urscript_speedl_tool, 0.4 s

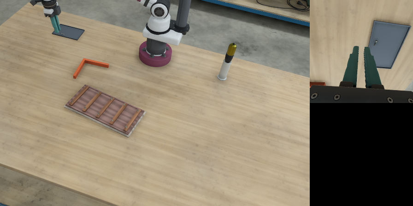R -422 958 1315, 9 100 3, 22 -5 97, 11. Camera 1781, 7 75 66, 100 -9 0

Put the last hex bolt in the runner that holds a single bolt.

speedl(in_tool([0.028, 0.088, 0.066, 0.22, -0.30, 0.79]), a=5)
rq_move(220)
